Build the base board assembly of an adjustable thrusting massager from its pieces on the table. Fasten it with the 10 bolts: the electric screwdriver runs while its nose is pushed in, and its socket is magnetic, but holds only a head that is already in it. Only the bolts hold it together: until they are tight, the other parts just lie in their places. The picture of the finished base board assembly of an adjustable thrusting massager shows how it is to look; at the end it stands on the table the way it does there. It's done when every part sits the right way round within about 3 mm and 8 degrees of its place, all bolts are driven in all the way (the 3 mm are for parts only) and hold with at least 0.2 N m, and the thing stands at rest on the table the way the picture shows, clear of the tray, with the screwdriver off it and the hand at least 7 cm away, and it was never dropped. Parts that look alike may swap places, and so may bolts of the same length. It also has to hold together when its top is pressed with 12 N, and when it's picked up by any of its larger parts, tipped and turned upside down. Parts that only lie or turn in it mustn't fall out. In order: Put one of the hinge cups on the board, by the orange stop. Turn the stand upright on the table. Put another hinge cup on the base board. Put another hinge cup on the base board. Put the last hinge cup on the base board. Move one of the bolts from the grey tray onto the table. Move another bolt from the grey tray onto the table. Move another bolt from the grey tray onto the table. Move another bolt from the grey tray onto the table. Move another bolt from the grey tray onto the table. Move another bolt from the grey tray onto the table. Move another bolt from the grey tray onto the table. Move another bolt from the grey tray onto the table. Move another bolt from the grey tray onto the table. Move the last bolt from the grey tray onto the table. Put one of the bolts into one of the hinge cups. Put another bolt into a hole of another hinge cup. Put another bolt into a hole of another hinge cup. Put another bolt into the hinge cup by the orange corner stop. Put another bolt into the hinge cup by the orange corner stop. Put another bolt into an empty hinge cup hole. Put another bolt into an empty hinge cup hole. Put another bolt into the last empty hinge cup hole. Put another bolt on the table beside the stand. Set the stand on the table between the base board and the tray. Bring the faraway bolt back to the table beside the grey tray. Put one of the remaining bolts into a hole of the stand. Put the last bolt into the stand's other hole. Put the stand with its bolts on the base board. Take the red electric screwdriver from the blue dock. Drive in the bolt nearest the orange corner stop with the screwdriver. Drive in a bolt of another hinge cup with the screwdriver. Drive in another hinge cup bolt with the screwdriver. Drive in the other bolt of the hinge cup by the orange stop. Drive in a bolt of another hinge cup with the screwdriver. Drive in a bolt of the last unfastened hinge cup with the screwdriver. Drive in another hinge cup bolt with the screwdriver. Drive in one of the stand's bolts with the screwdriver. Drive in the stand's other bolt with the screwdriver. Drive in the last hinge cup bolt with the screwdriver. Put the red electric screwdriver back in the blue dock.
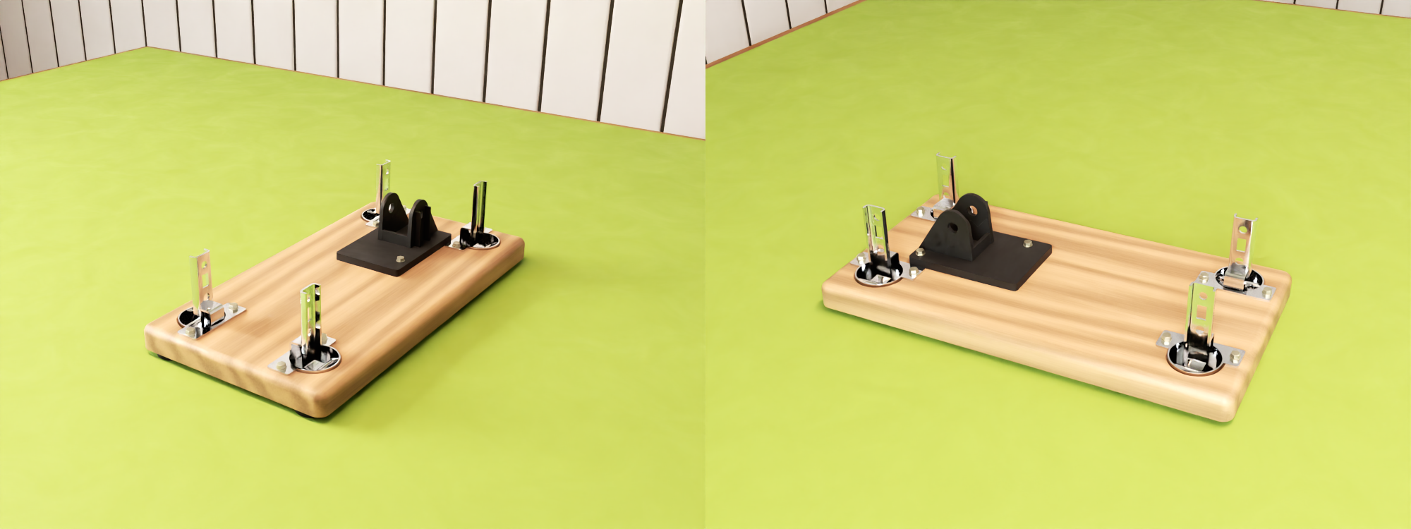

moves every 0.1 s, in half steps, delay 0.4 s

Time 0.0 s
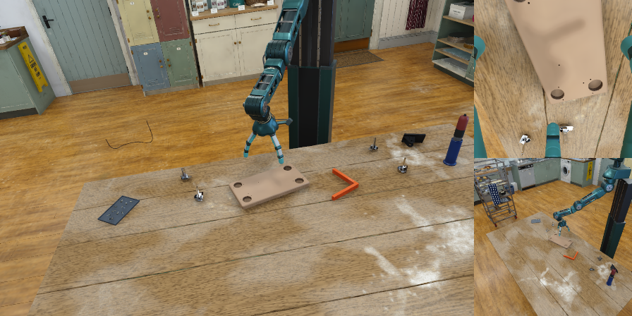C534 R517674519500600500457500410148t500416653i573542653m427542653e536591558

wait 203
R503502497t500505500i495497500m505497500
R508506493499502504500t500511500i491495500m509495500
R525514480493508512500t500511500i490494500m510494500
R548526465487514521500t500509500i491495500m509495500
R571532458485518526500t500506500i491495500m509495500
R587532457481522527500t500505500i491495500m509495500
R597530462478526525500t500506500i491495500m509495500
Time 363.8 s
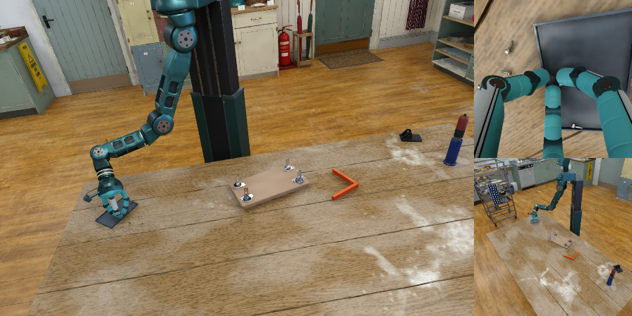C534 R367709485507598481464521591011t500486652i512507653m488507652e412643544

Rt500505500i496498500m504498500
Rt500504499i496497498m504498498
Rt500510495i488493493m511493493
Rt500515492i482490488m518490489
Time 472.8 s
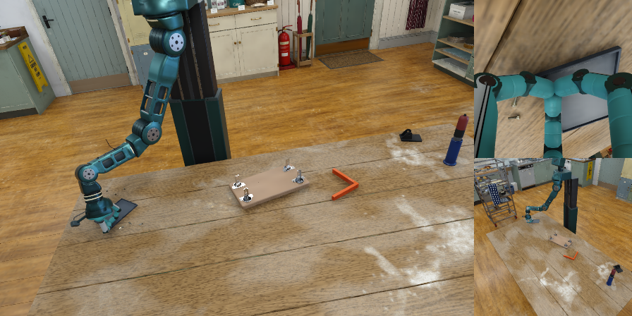C534 R359712474494597525476474594001t500493635i508505636m492505636e405640522

R501498496
R501498496
R501496496
R501494496498500501500
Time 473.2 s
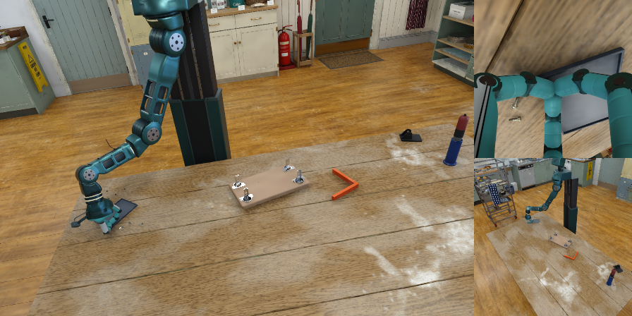C534 R359712473494597525476474594001t500493635i508505636m492505636e404640521

R501496496496500499500
R503498497491500497500
R501496498484500496500
R501498496480500496500
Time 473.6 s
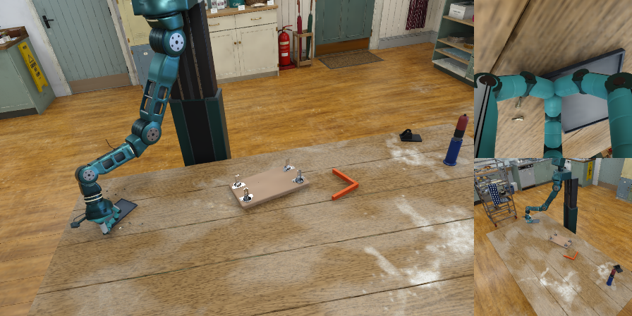C534 R360712472494597525476474593001t500493635i508505636m492505636e404639521

R501500498479500494500
R499500498479500494500
R500500500477500494500
R500500500473500494500
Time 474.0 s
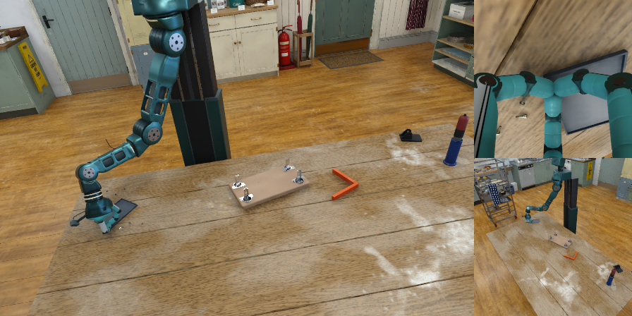C534 R360711471495598518475481595001t500493636i508505636m492505636e405641523

R501502502470500492500
R499502502469500493500
R499502502469500493500
R500502500469500493500
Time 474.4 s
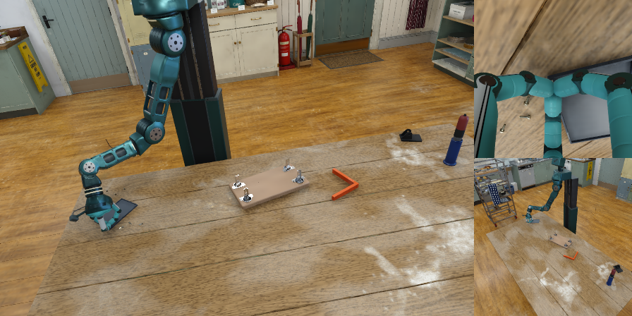C534 R360711470499600502475498597001t500492636i508505636m492505636e406643528

R500504500470500492500
R500504500481500493500i496498498
R500502500495500497500
R502502499511500503500m504498498
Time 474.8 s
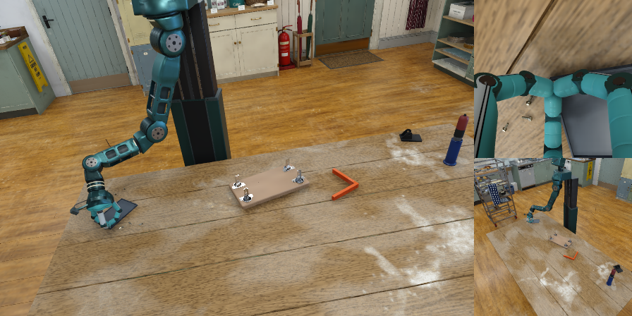C534 R360711470505598479476521595001t500492636i508505636m492505636e407645534

R502502499523500506500
R501502498529500506500
R501502498531500507500
R501502498530500508500
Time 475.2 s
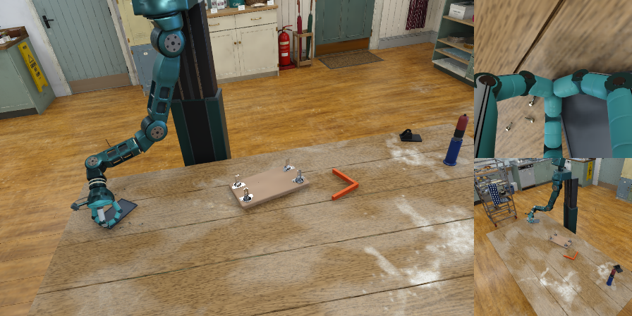C534 R360711470508593465477536590001t500492636i508505636m492504636e407645537

R500502500527500506500
R500502500527500506500
R502502499525500507500
R500500500516500506500
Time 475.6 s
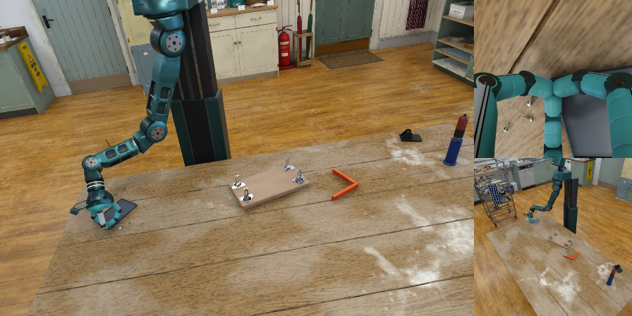C534 R360711470504599484476517596000t500492636i508504636m492504636e407645533

R500496500507500502500
R500492500
R500488500
R502490499
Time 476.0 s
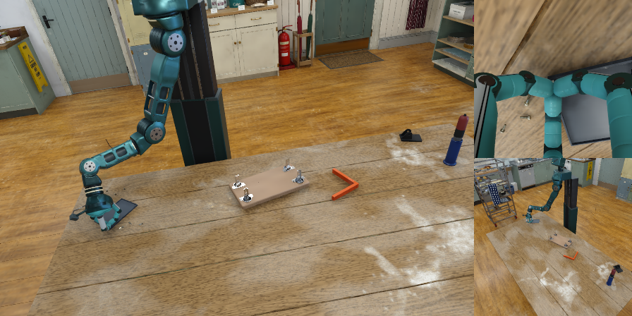C534 R360711470499600504475496597000t500492636i508504636m492504636e406643528

R506490498
R513492496
R517496493
R513498494
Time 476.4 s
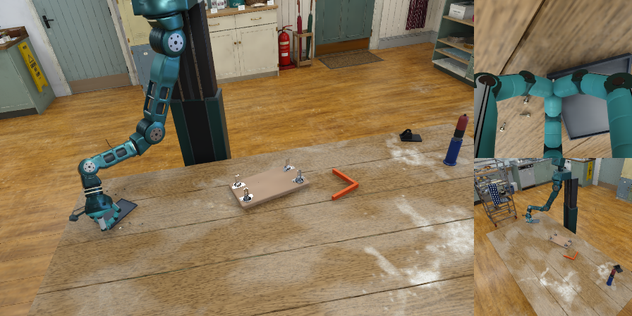C534 R360710470498600507475493597000t500492636i508504636m492504636e406643527

hold
hold
hold
hold
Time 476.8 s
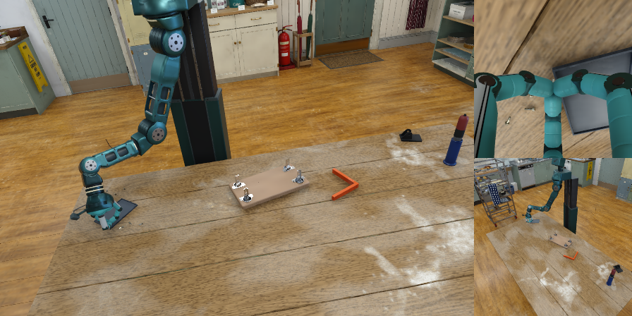C534 R363708470498600507475493597000t500492636i508504636m492504636e408643527

R500500500
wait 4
R500498500i497498498m503498498
R501494502t500502499
R509486503500498500500i498499498
R521478506500492500500t500501499m502499499
R539476511502486499500i498499499
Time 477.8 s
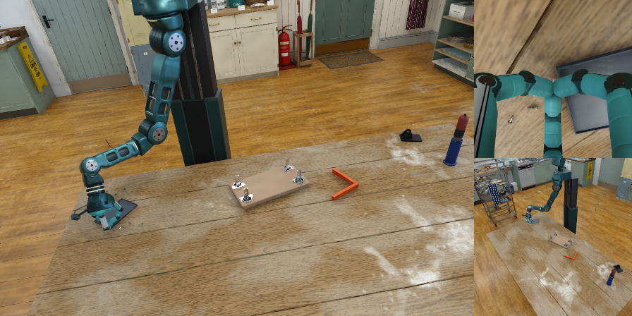C534 R363708469498600507475493597000t500492636i508504636m492504636e408644527

R558478520502482499500
R570480523502478501500
R574482524502476501500
R576486523504476499500
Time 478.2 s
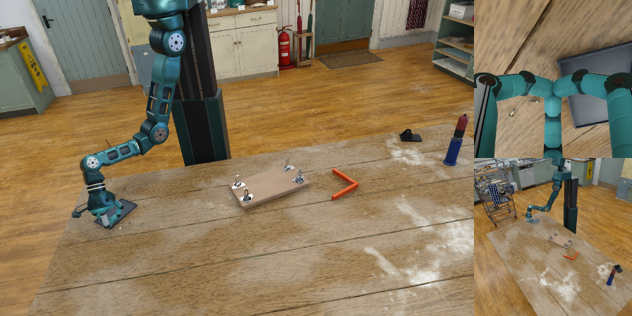C534 R365705470498600506473493596000t500492636i508505636m492504636e410645529

R577486525504474499500
R577486525504474499500
R577490525504476499500
R577492525504476499500
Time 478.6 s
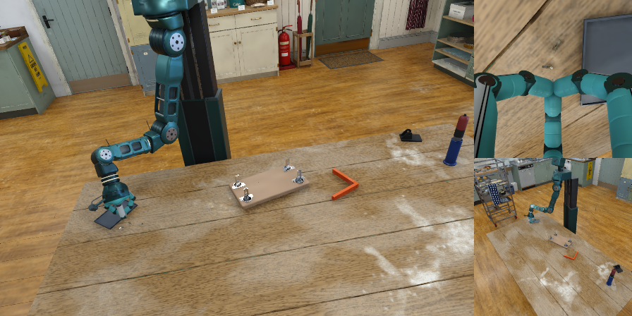C534 R379700475495600507458492590000t500492636i508504636m493504636e419649535

R575490525504476499500
R575490525501474498500
R575490525503474497500
R575490525504476499500
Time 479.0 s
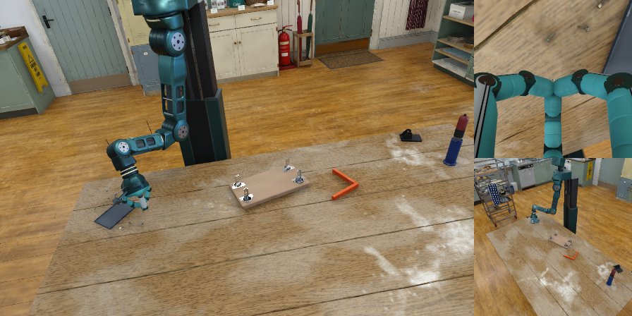C534 R396697480494599509442489580000t500492636i508504636m493504636e428651541

R575490527504476499500
R577492527504476499500
R577492525504476499500
R577492527504474499500
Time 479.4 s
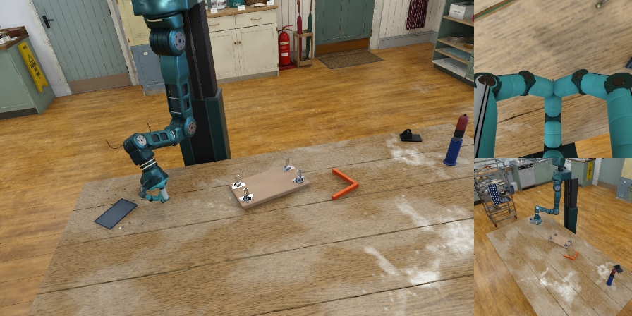C534 R413695486492599509427488567000t500492636i508504636m493504636e434652549

R577492527505476496500
R575492525505476496500
R575494525504476499500
R577496527504476499500
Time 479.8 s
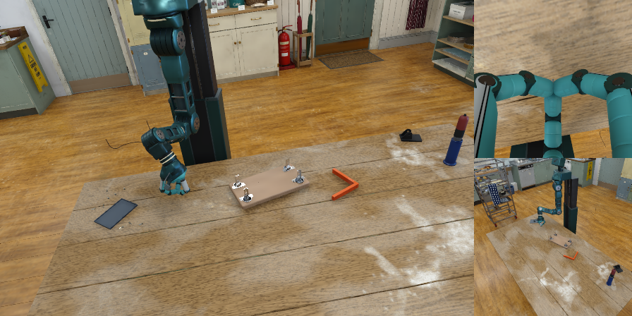C534 R429693491490599510416486552000t500492636i508504636m493504636e437652556

R579496526505474496500
R579496526505474496500
R575496525505476496500
R572496524503476497500
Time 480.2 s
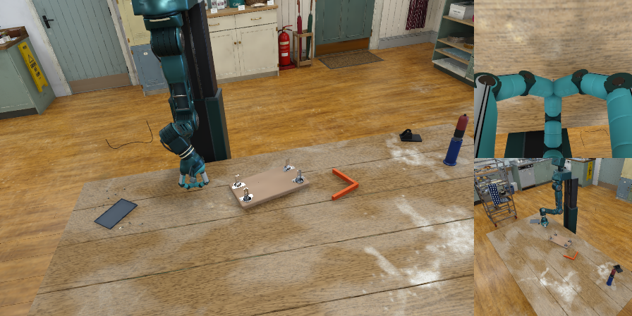C534 R446692497488599511408485535000t500492636i508504636m493504636e436652560

R573498522503476497500
R573500520506478498500
R568498519506480498500
R565500520505480496500
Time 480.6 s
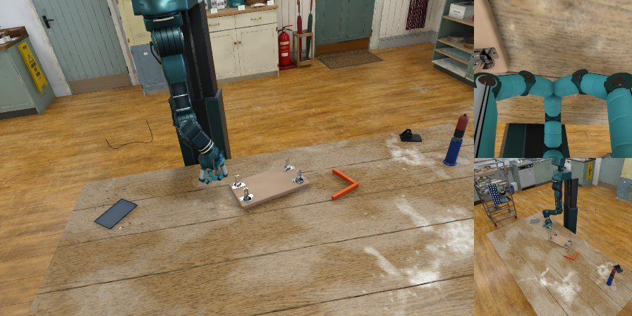C534 R463691503487598512402485516000t500492636i508504636m493504636e435652559

R562504519505480496500
R553508517503484497500
R540512513503488497500
R525520507502492499500
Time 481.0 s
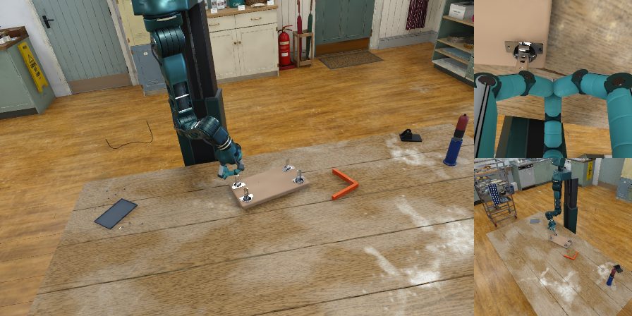C534 R479690508485598513401485498000t500492636i508504636m493504636e436653553

R511528503502496499500
R502536501
R500544500
R500540500
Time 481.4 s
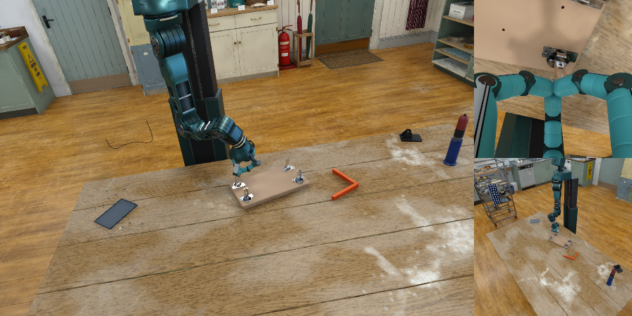C534 R490692512485598514402487486000t500492636i508504636m493504636e440652549

R500526500
R500512500
hold
hold
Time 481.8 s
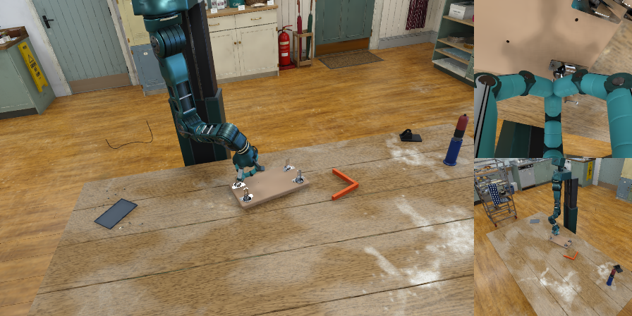C534 R492700513484598514402487484000t500492636i508504636m493504636e440652549

hold
hold
hold
hold
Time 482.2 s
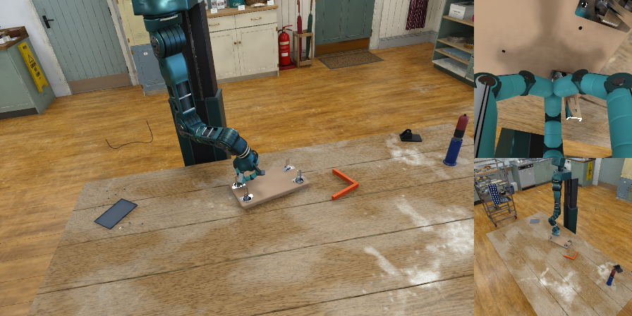C534 R492703513485598514402487484000t500492636i508504636m493504636e439652550

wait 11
R501502498
R501504498
R501506498
R499506498
R498506501
R499504502
R499502502
R499502502
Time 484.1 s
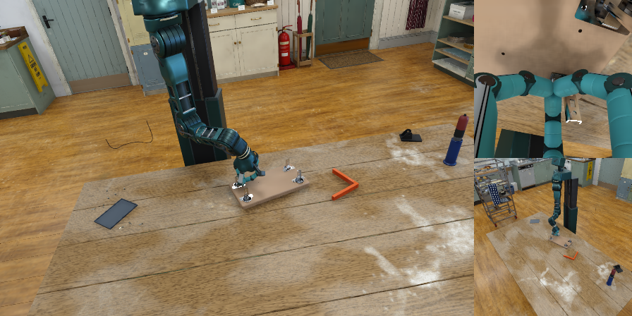C534 R492704512485598514402487484000t500492636i508504636m493504636e440652550

R499502502
R499502502
R500502500
R500502500
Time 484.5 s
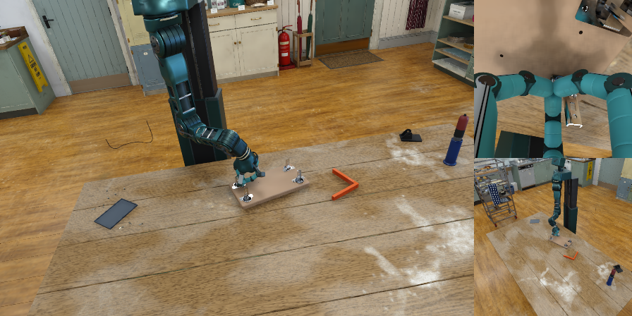C534 R492705512485598514402487484000t500492636i508504636m493504636e439652550

R500502500
R500502500
hold
hold
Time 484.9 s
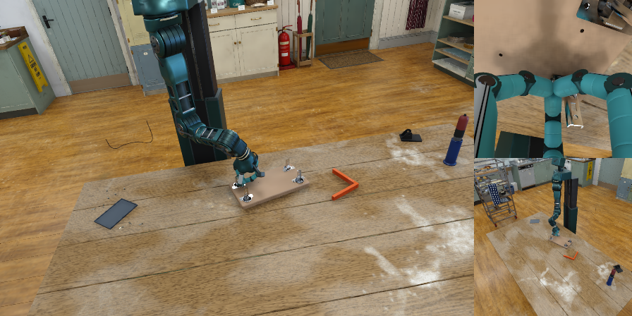C534 R491706513485598514402487484000t500492636i508504636m493504636e439652550

hold
hold
hold
hold
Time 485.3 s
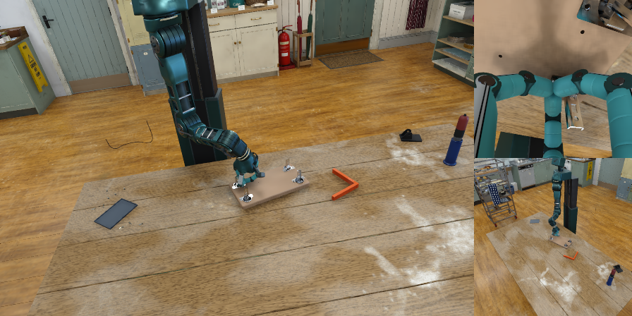C534 R491706513485598514402487484000t500492636i508504636m493504636e439652550

R498500501494500495500
R496500501491500490500
R495500504488500487500
R497500503488500487500
R497500503488500487500
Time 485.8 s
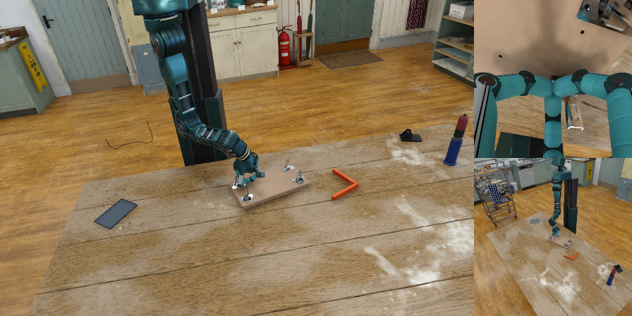C534 R492706513485598514402487484000t500492636i508504636m493504636e439652550

R499500502487500485500
R499500502491500490500
R498502501
hold
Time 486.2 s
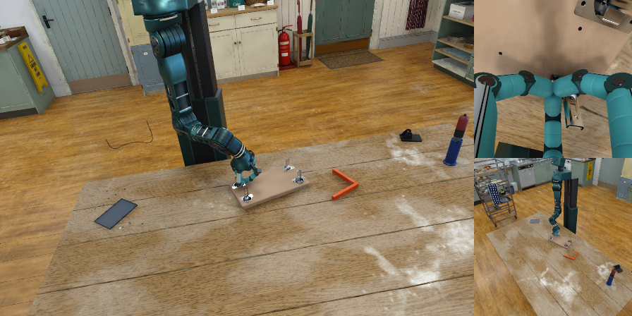C534 R491706513494600505401495485000t500492636i508504636m493504636e434652556

hold
R500504500
R500506500
R500504500
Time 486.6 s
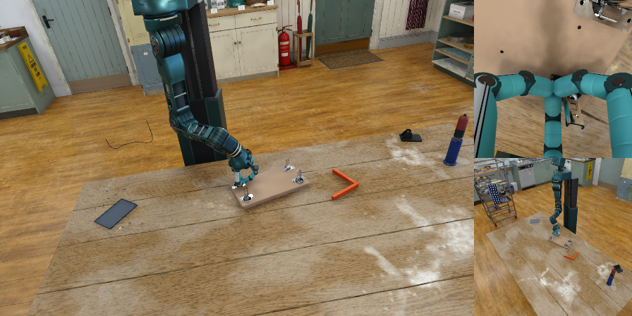C534 R491706513500600499401500485000t500492636i508504636m493504636e430652560

R500504500
Rt500501500i499500500m501500500
R500500500t500499500i501500500m499500500
hold
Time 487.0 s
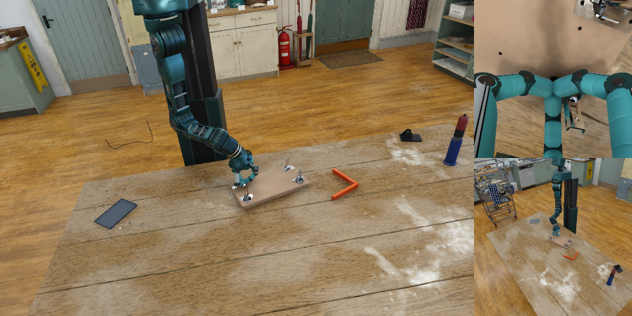C534 R491707513500600500401500485000t500492636i508504636m493504636e430652560

Rt500498500i502501500m498501500
Rt500497500i502501500m498501500
Rm498501500
hold
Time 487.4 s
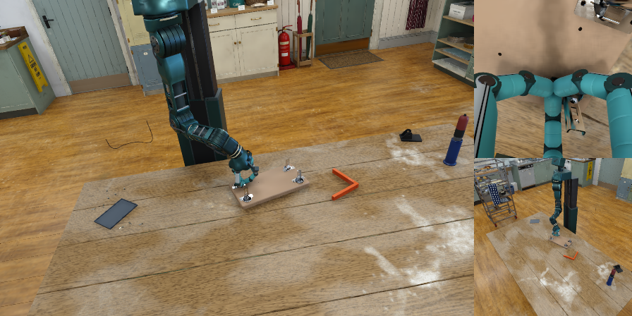C534 R491707513500600500401500485001t500492636i508505636m492504636e430652560

Rt500499500i501501500m499501500
Rt500498500i502501500m498501500
R500498500t500499500
R500496500503500503500t500496500i503502500m497502500
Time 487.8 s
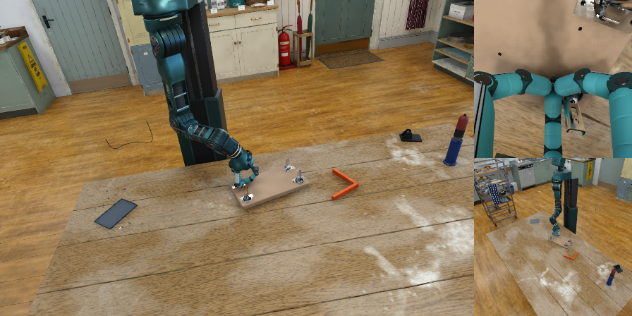C534 R491707513500600500401500485006t500489636i510506636m491505636e430652560

R501496498509500510500t500497500
R501496498515500514500
R501494498515500516500
R502492499507500508500
